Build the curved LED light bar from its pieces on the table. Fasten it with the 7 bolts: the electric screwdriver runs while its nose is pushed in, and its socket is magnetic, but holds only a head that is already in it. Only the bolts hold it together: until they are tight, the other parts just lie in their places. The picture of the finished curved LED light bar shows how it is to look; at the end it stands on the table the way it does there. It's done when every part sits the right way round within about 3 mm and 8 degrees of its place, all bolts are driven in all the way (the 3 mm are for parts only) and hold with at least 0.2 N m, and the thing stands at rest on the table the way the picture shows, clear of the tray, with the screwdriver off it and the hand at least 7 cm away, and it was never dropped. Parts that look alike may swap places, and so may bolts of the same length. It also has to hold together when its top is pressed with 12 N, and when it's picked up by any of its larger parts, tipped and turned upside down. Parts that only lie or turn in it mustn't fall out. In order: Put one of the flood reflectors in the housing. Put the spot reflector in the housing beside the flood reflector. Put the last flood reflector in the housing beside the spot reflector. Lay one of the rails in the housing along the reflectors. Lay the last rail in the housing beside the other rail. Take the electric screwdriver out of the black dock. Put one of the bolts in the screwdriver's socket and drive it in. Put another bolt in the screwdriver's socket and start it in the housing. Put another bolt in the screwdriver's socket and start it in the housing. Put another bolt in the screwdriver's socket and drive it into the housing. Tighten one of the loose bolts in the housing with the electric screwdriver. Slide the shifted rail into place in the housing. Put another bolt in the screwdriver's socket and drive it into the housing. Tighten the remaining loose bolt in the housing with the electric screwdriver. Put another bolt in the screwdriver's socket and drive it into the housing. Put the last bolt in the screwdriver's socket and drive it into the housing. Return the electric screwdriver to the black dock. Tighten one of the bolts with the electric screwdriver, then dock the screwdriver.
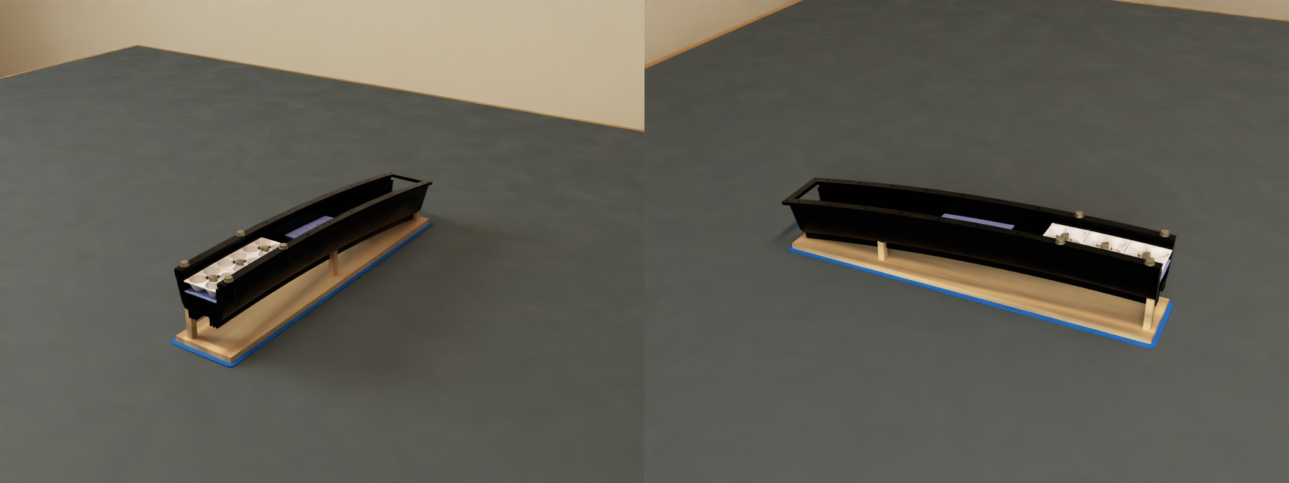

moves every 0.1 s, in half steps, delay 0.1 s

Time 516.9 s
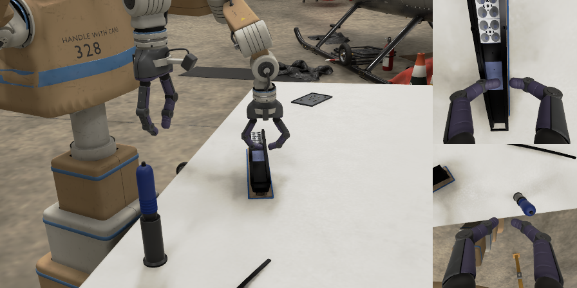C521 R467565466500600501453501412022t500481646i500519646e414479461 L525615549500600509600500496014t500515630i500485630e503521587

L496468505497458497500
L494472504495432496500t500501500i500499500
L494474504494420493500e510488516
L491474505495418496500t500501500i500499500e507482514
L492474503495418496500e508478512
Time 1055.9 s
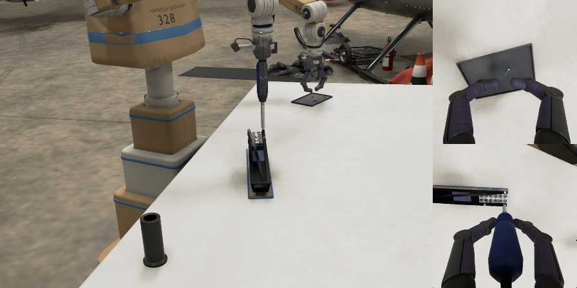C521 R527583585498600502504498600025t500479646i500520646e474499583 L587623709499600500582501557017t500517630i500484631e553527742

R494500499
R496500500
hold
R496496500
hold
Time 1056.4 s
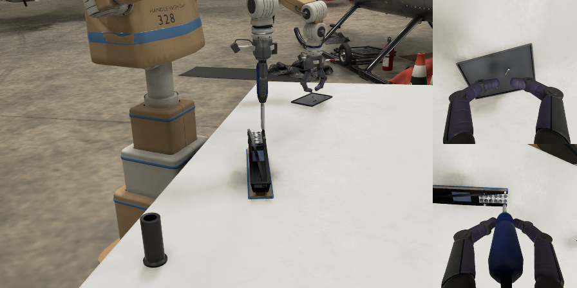C521 R527584585498600502505498600025t500479646i500521646e474499583 L587623709499600500582501557017t500517630i500484631e553527742

hold
R494496499
hold
hold
hold
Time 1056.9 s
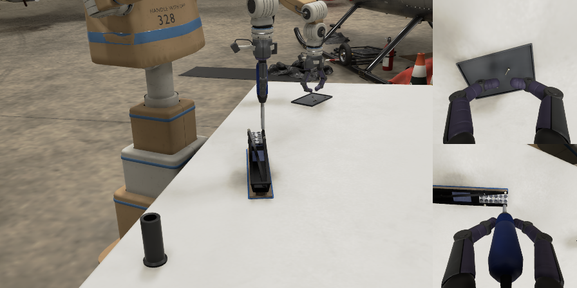C521 R527584585498600502505498600025t500479646i500520646e474499582 L587623709499600500582501557017t500517630i500484631e553527742

hold
hold
hold
hold
hold
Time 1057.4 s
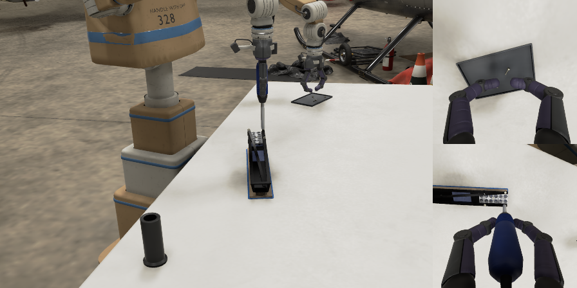C521 R527584585498600502505498600025t500479646i500520646e474499582 L587623709499600500582501557017t500517630i500484631e553527742

hold
hold
hold
hold
hold
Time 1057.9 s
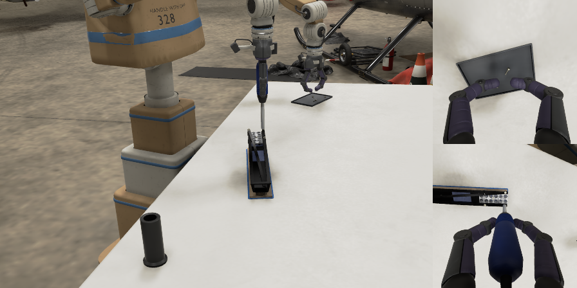C521 R527584585498600502505498600025t500479646i500520646e474499582 L587623709499600500582501557017t500517630i500484631e553527742

hold
hold
hold
hold
hold
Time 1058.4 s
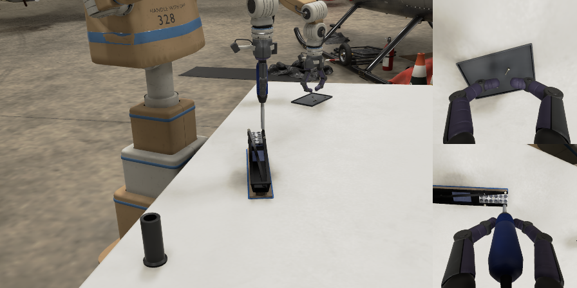C521 R527584585498600502505498600025t500479646i500520646e474499582 L587623709499600500582501557017t500517630i500484631e553527742

hold
hold
hold
hold
hold
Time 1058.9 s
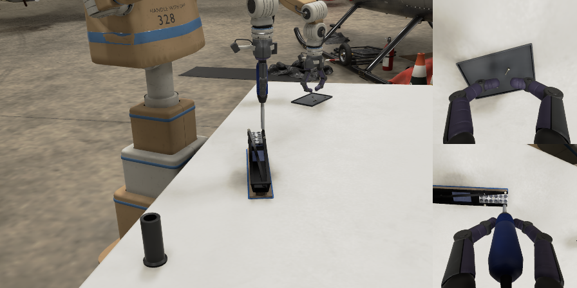C521 R527584585498600502505498600025t500479646i500520646e474499582 L587623709499600500582501557017t500517630i500484631e553527742

hold
hold
hold
hold
hold
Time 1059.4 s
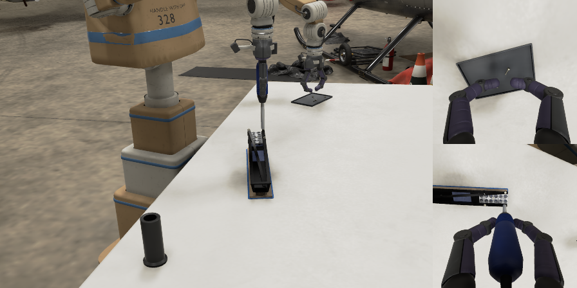C521 R527584585498600502505498600025t500479646i500520646e474499582 L587623709499600500582501557017t500517630i500484631e553527742

R496502500
R496508500
R494512499
R494512499
hold
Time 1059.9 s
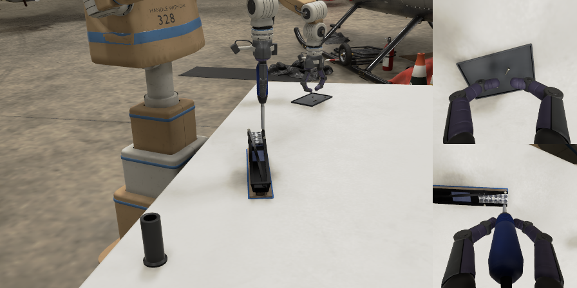C521 R527585585498600502505498600025t500479646i500521646e474500582 L587623709499600500582501557017t500517630i500484631e553527742

R496506500
R496508500
hold
R494508499
R494508499
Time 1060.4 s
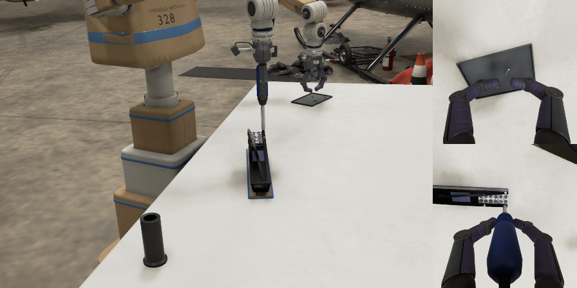C521 R527586585498600502505498600025t500479646i500520645e475501582 L587623709499600500582501557017t500517630i500484631e553527742

R496510500
R496510500
hold
R494510499
R494512499
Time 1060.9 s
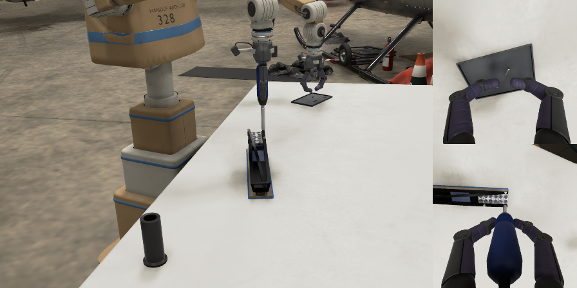C521 R527586585498600502504498600025t500479645i500520645e475501582 L587623709499600500582501557017t500517630i500484631e553527742

hold
hold
hold
hold
hold
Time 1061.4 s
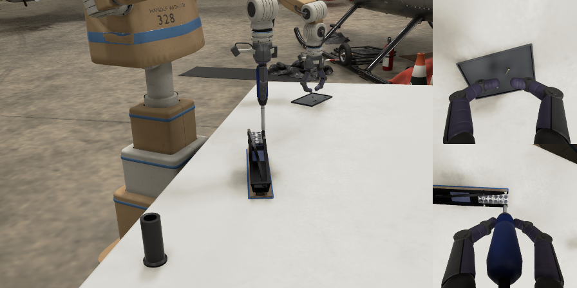C521 R527586585498600502504498600025t500479645i500520645e475501582 L587623709499600500582501557017t500517630i500484631e553527742

hold
hold
R494512499
hold
hold
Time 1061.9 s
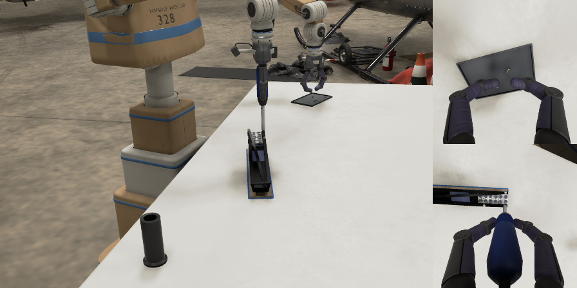C521 R527586585498600502504498600025t500479645i500520645e475501582 L587623709499600500582501557017t500517630i500484631e553527742

hold
hold
hold
hold
hold
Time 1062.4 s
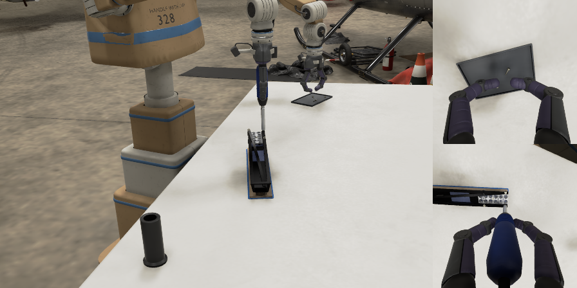C521 R527586585498600502504498600025t500479645i500520645e475501582 L587623709499600500582501557017t500517630i500484631e553527742

hold
hold
hold
hold
hold
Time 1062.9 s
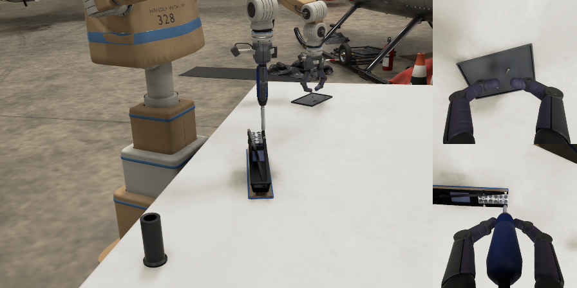C521 R527586585498600502505498600025t500479645i500520645e475501582 L587623709499600500582501557017t500517630i500484631e553527742

hold
hold
hold
hold
hold
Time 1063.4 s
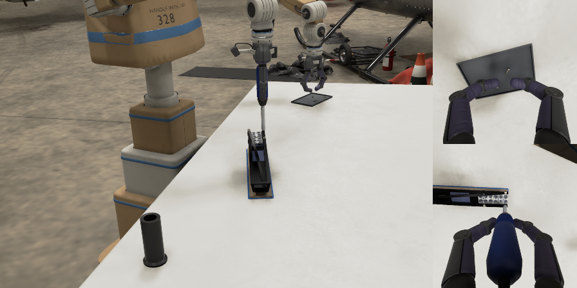C521 R527586585498600502505498600025t500479645i500520645e475501582 L587623709499600500582501557017t500517630i500484631e553527742

hold
hold
hold
hold
Re514558504
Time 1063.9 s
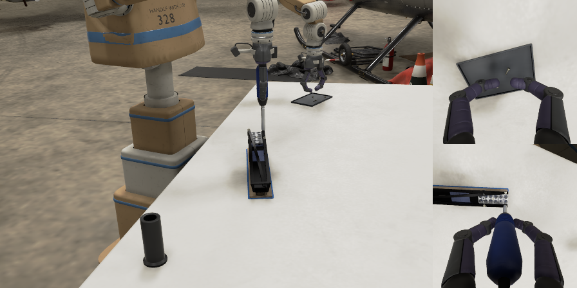C521 R527586585498600502505498600025t500479645i500520645e475501582 L587623709499600500582501557017t500517630i500484631e553527742

hold
R486514498
Ri500461479
Rt500528487
R491512500499500502500
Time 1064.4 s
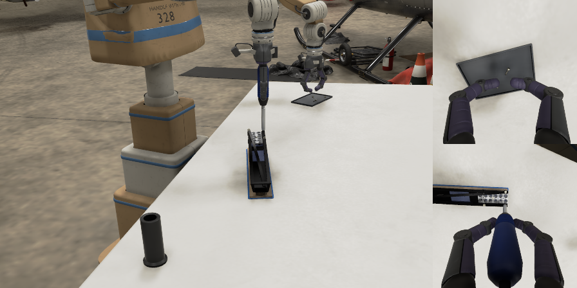C521 R527586585499600502505498600025t500479645i500521645e476507582 L587623709499600500582501557017t500517630i500484631e553527741

hold
hold
hold
hold
hold
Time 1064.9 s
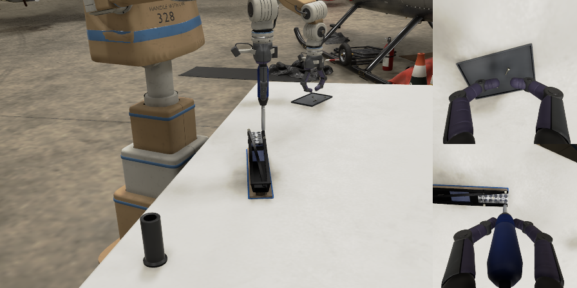C521 R527586585499600502505498600025t500479645i500521645e476507582 L587623709499600500582501557017t500517630i500484631e553527741

hold
hold
hold
hold
hold
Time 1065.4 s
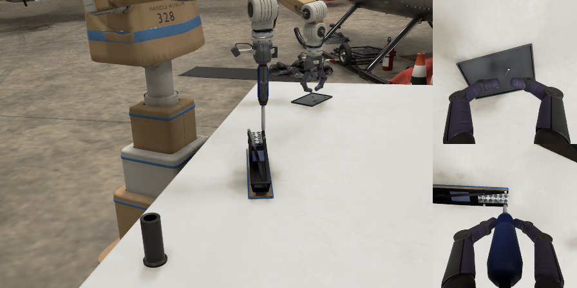C521 R527586585499600502505498600025t500479645i500521645e476507582 L587623709499600500582501557017t500517630i500484631e553527741

hold
hold
hold
hold
hold
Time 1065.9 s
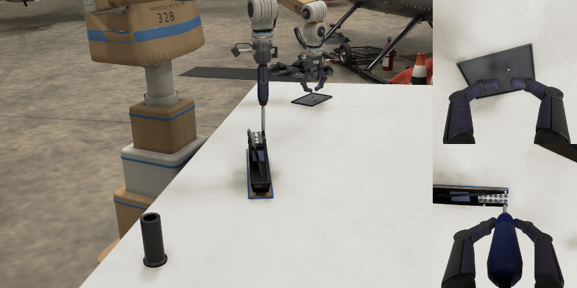C521 R527586585499600502505498600025t500479645i500521645e476507582 L587623709499600500582501557017t500517630i500484631e553527741

hold
hold
hold
hold
hold
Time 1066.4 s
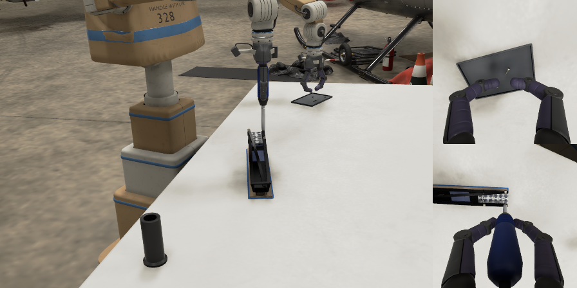C521 R527586585499600502505498600025t500479645i500521645e476507582 L587623709499600500582501557017t500517630i500484631e553527741

hold
hold
hold
hold
hold
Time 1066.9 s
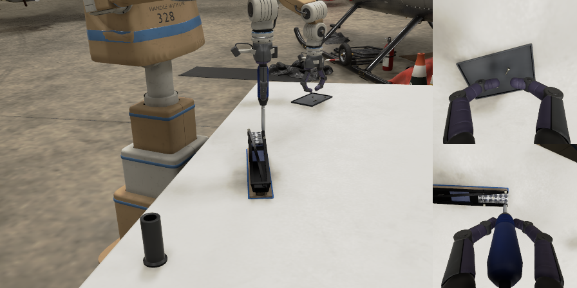C521 R527586585499600502505498600025t500479645i500521645e476507582 L587623709499600500582501557017t500517630i500484631e553527741

hold
hold
hold
hold
hold
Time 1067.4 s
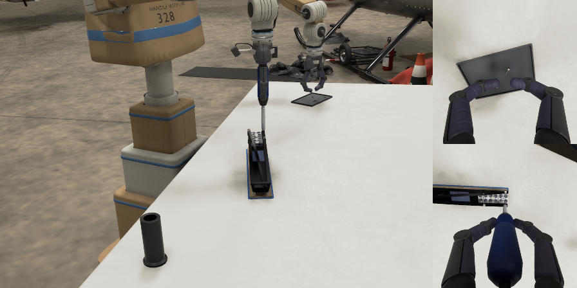C521 R527586585499600502505498600025t500479645i500521645e476507582 L587623709499600500582501557017t500517630i500484631e553527741

hold
hold
hold
hold
hold
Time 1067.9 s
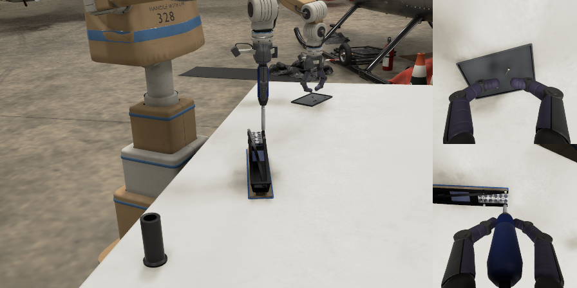C521 R527586585499600502505498600025t500479645i500521645e476507582 L587623709499600500582501557017t500517630i500484631e553527741

hold
hold
hold
hold
hold
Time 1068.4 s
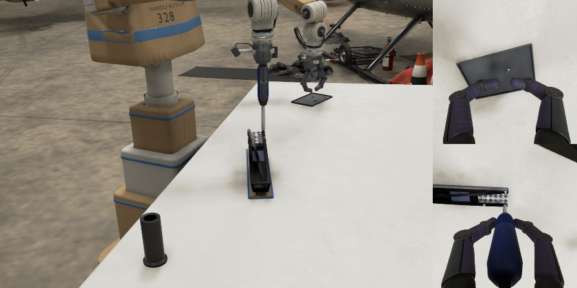C521 R527586585499600502505498600025t500479645i500521645e476507582 L587623709499600500582501557017t500517630i500484631e553527741

hold
hold
hold
hold
hold
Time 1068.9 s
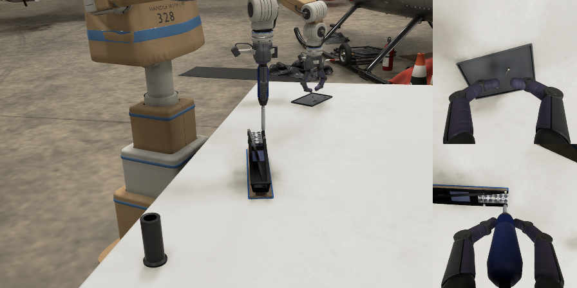C521 R527586585499600502505498600025t500479645i500521645e476507582 L587623709499600500582501557017t500517630i500484631e553527741

hold
hold
hold
hold
hold
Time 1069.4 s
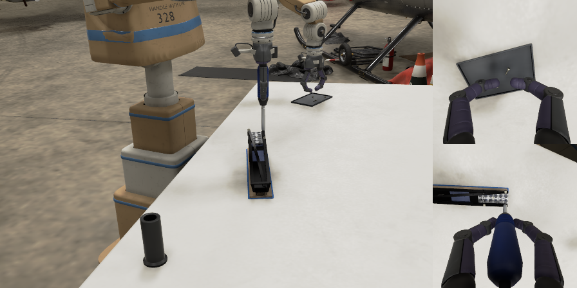C521 R527586585499600502505498600025t500479645i500521645e476507582 L587623709499600500582501557017t500517630i500484631e553527741

hold
hold
hold
hold
hold
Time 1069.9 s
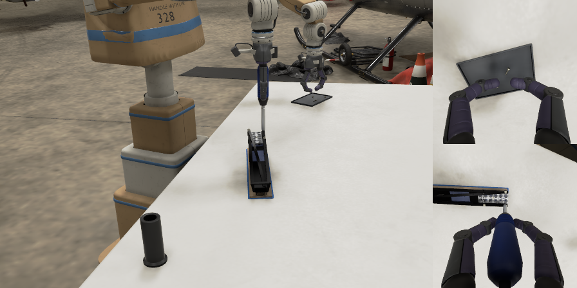C521 R527586585499600502505498600025t500479645i500521645e476507582 L587623709499600500582501557017t500517630i500484631e553527741

hold
hold
hold
hold
hold
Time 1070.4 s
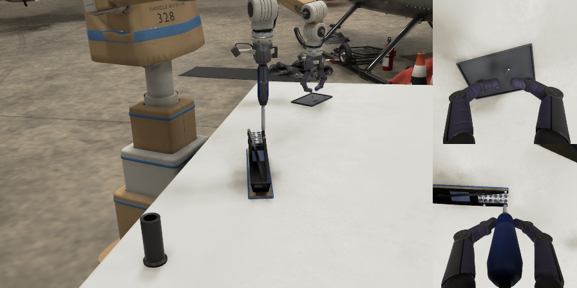C521 R527586585499600502505498600025t500479645i500521645e476507582 L587623709499600500582501557017t500517630i500484631e553527741

hold
hold
hold
Rt500524489i500464482 Lt500501500i500499500
R491514500t500513495i500480493 L496490498500506500500
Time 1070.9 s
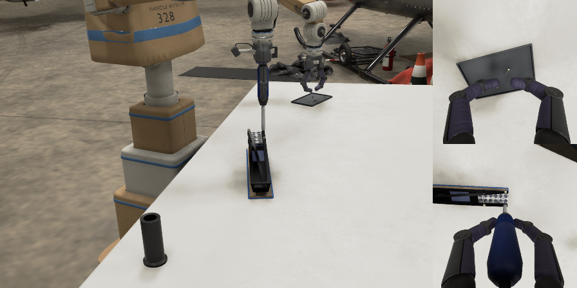C521 R527586585499600502505498600025t500479645i500521645e476507582 L587623709499600500582501557017t500517630i500484631e553527741

Rt500501500i500499500 L496480498500516500500
Rt500501500 L496462498500536500500t500505500i500495500
Rt500500501i500499501 L495442496500558500500t500502500i500498500
Rt500505499i500490498 L486436483500572500500t500506500i500494500
Rt500512496i500481494 L476440465500578500500t500501500i500499500
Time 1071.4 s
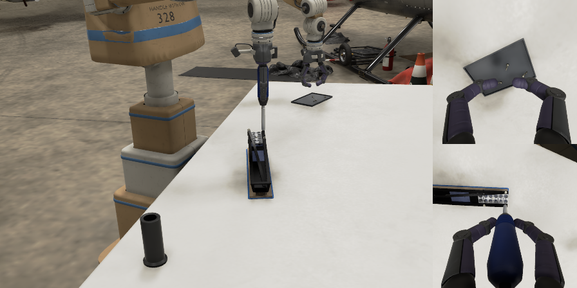C521 R527587585499600502505498600029t500477646i500523646e476507582 L587616708499600500594501534024t500521630i500480631e553522743

R494510499t500516494i500476491 L464448449500582500500t500504500i500495500
R494506499 L457460439500582500500t500501500i500500499
R494500499t500516494i500476490e502494505 L455466434500582500500t500504500i500496500
R494494499 L456466432500582500500t500501500i500500499e498470451
R494484499 L455466434500580500500t500503500i500496500
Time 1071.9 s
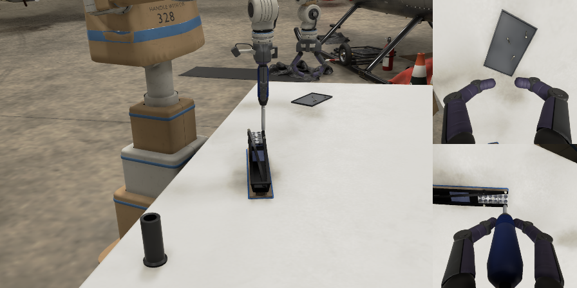C521 R527586585498600502505498600026t500479646i500521646e476507582 L579605695500600500593500463031t500525630i500477631e554513738

R493478501 L454464431500582500500t500500499i500499500
R493460501e499472508 L453468435500580500500t500503500i500496500
R494436504 L455466435500582500500t500501500i500499500
R485428500e488442508 L454468437500582500500t500503500i500496500
R474436490e477442492 L457470441499576502500t500501500i500499500
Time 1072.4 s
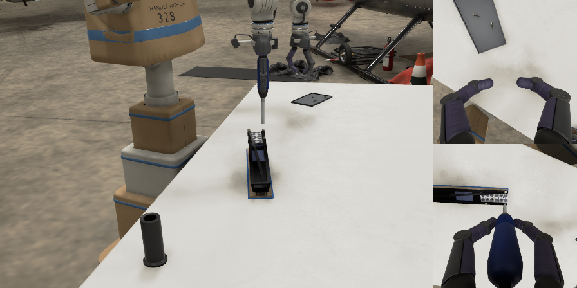C521 R527578585498600502505498600026t500479646i500521646e475500583 L568596678500600500544500410038t500528630i500473631e552505725

R456452476e462448472 L465474451499562502500t500502500i500497500
R444470468e454458457 L476480465500542500500
R433482463e445464451 L486490483500524500500
R433484463e445464457 L492494494t500501500
R434484466
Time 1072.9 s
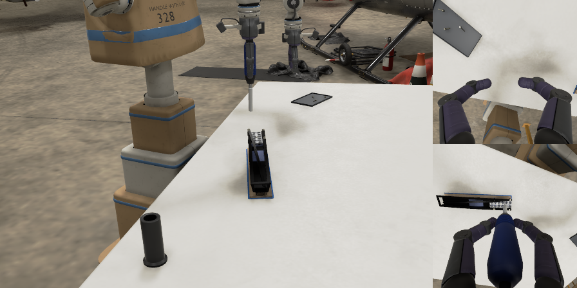C521 R516568579498600502504498600026t500479646i500521646e464486574 L561591666500600500497500400043t500530630i500470631e548500716

R437484469
R450486475e461488474
R465490484
R483492494
R494496499
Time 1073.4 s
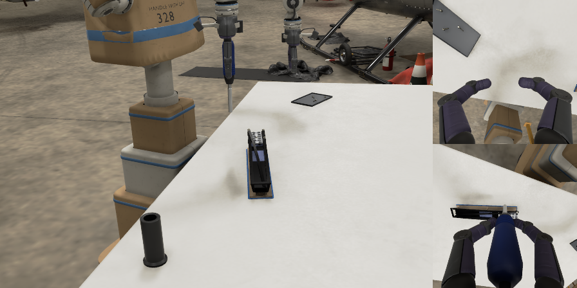C521 R503566571498600502505498600026t500479646i500521646e451481565 L560591666500600500496500400044t500531630i500470631e549500716

R497496501
hold
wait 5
Lt500501502i500499502
Lt500509509i500491509
Lt500520515i500475516
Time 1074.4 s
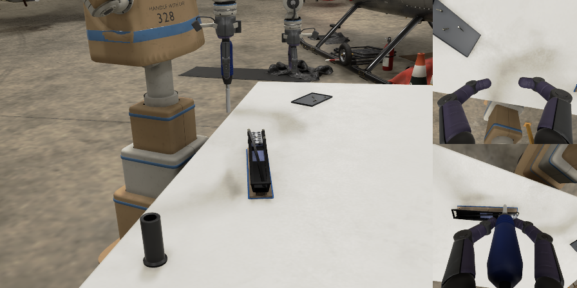C521 R502566571498600502504498600026t500479646i500521646e450481564 L560591666500600500496500400046t500532631i500469632e549500716

Lt500534514i500464513
Lt500532507i500469506
Li500482500
Lt500509498
hold
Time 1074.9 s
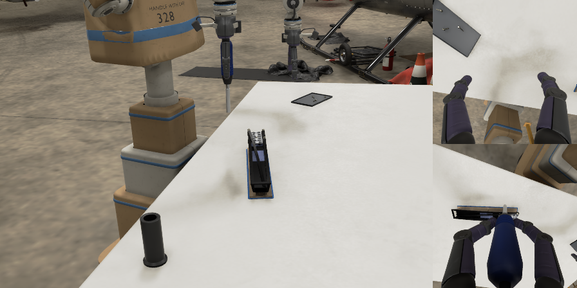C521 R502566571498600502504498600026t500479646i500521646e450481564 L560591666500600500496500400126t500571647i500428647e549500716

hold
Lt500501500
hold
hold
hold
B501495500
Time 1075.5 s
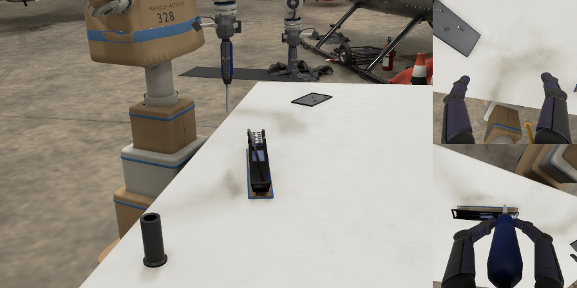C521 R502566571498600502504498600026t500479646i500521646e450481564 L560591666500600500496500400126t500575646i500426647e549500716

B503487500
L498496499 B504478500
B506469500
B508460500
B509453500
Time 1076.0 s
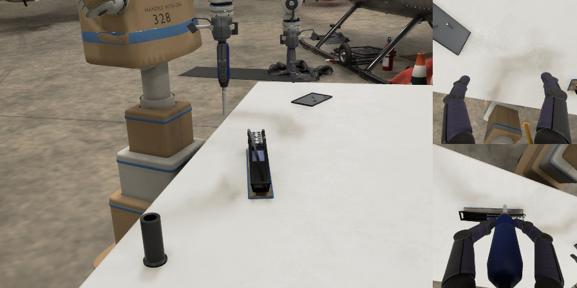C521 R499565561498600502504498600026t500479646i500521646e447481556 L557591657500600500496500400126t500575646i500426647e546500707

B510446500
B512442500
B513437500
B513432500
B513429499
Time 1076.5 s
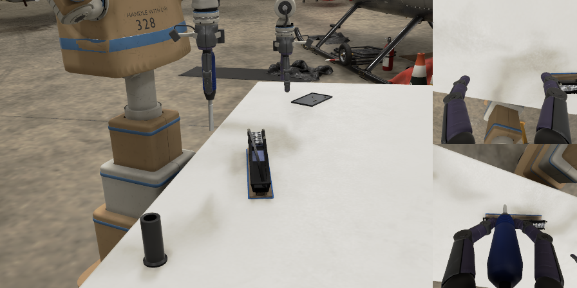C521 R490565532498600502504498600026t500479646i500521646e438481529 L548591628499600500496500400126t500575646i500426647e537500680

B514429499
B514429500
B514430500
B514430500
B513435500
